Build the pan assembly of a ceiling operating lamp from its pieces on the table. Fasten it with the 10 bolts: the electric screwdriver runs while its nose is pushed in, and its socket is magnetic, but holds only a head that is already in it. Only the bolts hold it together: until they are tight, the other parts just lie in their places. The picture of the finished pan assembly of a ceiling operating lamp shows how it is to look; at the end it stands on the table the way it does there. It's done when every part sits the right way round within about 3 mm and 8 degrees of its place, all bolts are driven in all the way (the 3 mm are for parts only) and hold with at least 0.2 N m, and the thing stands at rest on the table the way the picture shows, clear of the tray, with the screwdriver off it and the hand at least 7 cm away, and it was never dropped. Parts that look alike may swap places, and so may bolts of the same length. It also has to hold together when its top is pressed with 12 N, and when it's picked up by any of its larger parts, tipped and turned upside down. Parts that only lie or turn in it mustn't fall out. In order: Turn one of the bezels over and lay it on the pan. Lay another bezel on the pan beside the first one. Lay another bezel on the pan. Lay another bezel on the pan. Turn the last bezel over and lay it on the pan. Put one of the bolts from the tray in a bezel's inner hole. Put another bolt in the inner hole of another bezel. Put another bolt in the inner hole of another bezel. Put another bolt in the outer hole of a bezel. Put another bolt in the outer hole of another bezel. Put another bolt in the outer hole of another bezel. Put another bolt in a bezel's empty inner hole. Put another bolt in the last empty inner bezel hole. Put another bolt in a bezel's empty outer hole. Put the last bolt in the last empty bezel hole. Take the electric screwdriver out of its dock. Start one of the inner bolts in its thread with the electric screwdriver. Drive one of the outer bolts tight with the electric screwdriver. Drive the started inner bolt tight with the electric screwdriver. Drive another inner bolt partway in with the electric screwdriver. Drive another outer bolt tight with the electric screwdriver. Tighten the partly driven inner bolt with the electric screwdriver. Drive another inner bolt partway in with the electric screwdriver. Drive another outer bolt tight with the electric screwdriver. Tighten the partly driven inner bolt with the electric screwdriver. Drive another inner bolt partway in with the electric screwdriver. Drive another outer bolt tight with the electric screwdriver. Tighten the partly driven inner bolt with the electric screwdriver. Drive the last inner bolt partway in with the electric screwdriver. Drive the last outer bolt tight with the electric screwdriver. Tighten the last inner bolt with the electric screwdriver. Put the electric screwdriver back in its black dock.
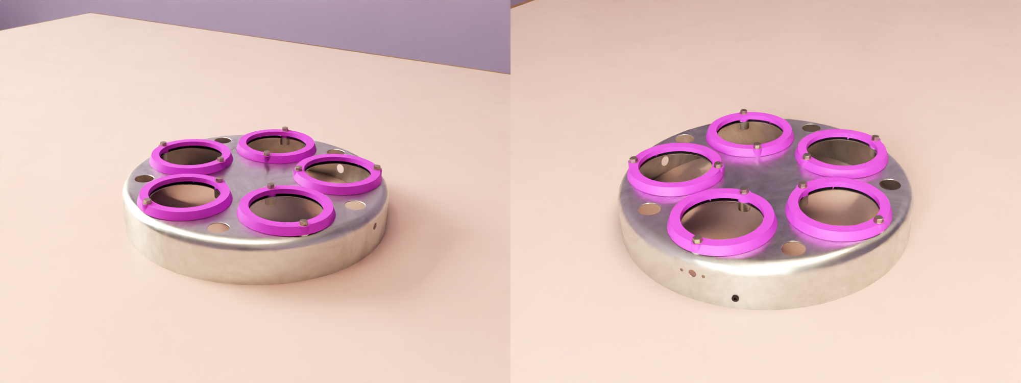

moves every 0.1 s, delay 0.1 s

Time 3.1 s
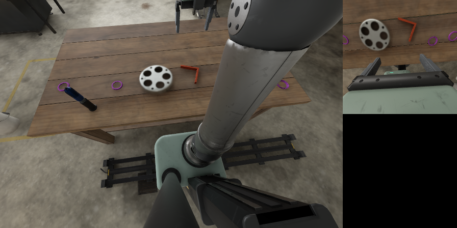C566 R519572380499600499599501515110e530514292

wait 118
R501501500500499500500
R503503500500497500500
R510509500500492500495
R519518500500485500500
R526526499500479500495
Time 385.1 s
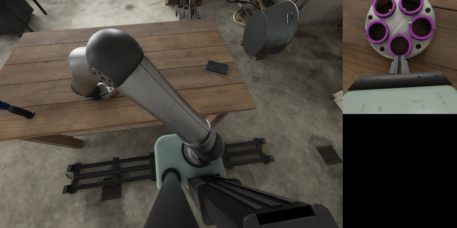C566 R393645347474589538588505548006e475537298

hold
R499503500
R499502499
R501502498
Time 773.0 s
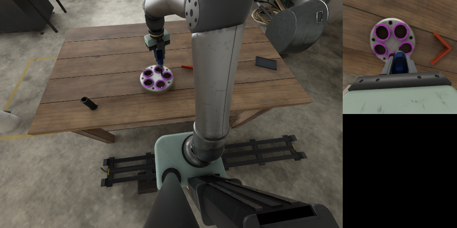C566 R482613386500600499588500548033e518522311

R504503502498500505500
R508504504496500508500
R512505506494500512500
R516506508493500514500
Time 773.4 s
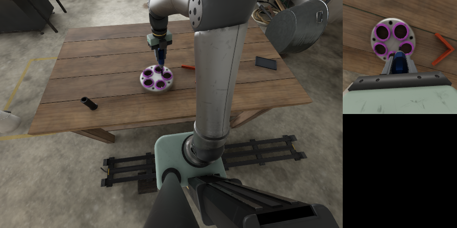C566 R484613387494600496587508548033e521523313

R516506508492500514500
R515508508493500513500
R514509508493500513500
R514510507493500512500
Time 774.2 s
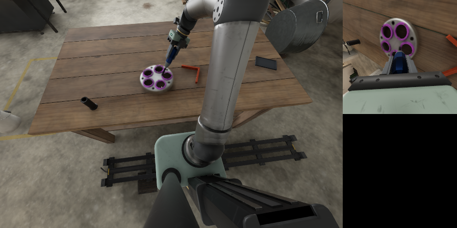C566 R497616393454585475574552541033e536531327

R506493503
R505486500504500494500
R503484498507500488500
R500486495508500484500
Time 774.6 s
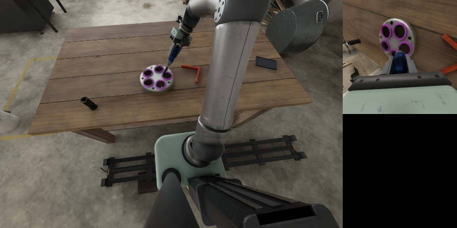C566 R499614394456587476576550542033e536530326

R498488493509500482500
R498490492510500481500
R497492492510500481500
R498496494508500484500
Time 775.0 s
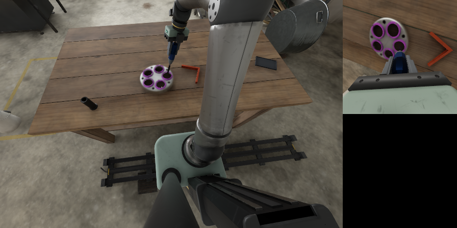C566 R499609392482598489586521547033e529523315

R498499495505500489500
R499500497503500494500
R499500499
R500500500500500499500
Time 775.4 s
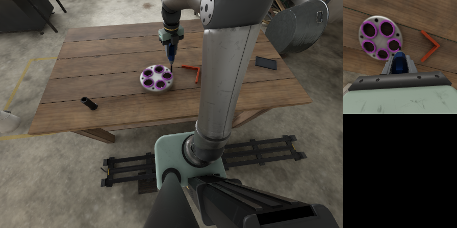C566 R498609389499600499588501548033e524521310

hold
hold
hold
hold
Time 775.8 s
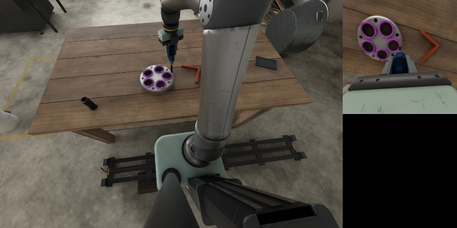C566 R498610389500600499588501548033e524521310

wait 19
R500500499
R501501497
R501502496
R500502496
R500503498
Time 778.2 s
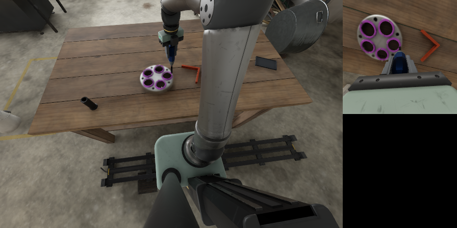C566 R498611388500600499588501548033e524521309

R500503499
R500503500
R500503500
R500504500
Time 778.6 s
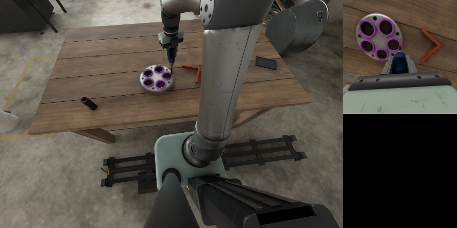C566 R498612388500600499588500548033e524521310

R501504500
R501504500
hold
hold
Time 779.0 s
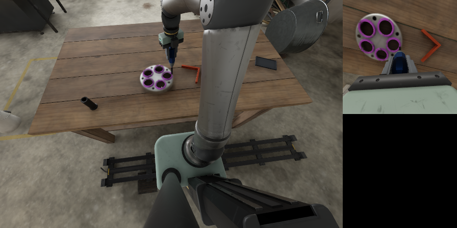C566 R498613388500600499588500548033e524521310

hold
R499503500
hold
hold
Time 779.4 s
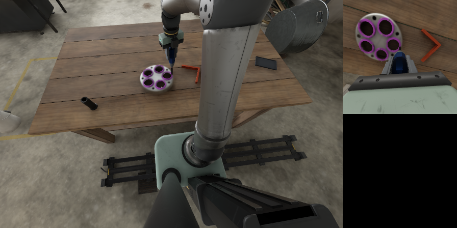C566 R498613388500600498588500548033e524521310

R500502500
R500501500
R500500500
R499499499
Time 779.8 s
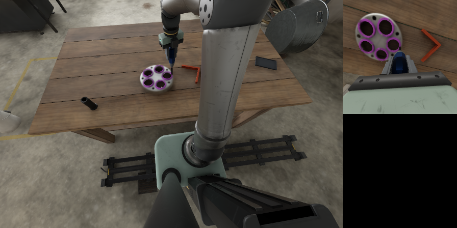C566 R498613388501600498588500548033e524521310

hold
hold
hold
hold
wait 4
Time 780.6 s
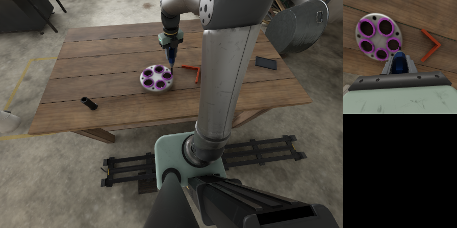C566 R498613388501600499588500548033e524521310

R500500500
R500501500
R500502500
hold
R500503499
R500504499
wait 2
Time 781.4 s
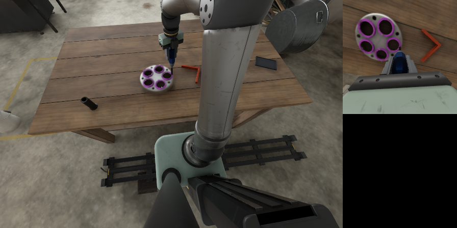C566 R498613388500600499588500548033e524521310

R501503499
hold
hold
hold
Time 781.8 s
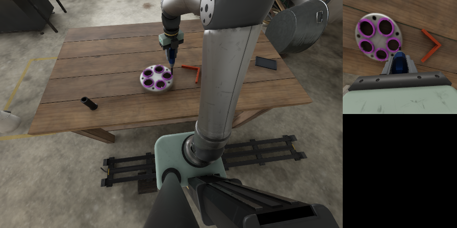C566 R498613388500600499588500548033e524521309

hold
hold
hold
hold
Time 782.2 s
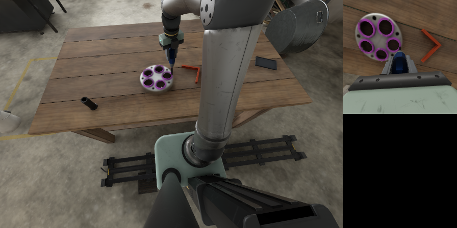C566 R498613388500600499588500548033e524521309

hold
R500503500
hold
R500503500
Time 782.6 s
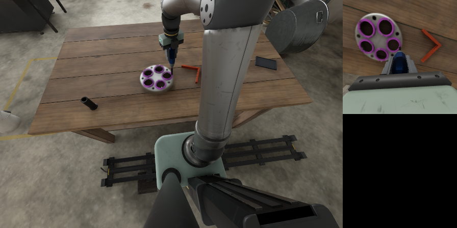C566 R498613388500600499588500548033e524521310

hold
R500503499
hold
hold
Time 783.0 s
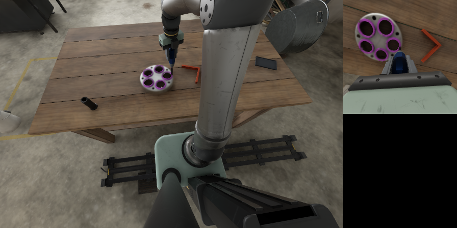C566 R498614388500600499588500548033e524521310

R500503500
hold
hold
R499501499
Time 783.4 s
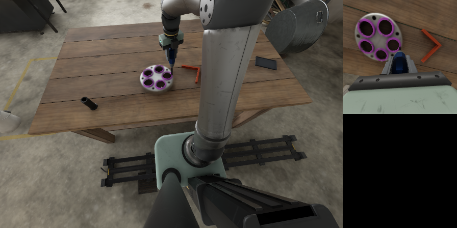C566 R498614388500600499588500548033e524521310

R500500499
R500499500
R500499500
hold
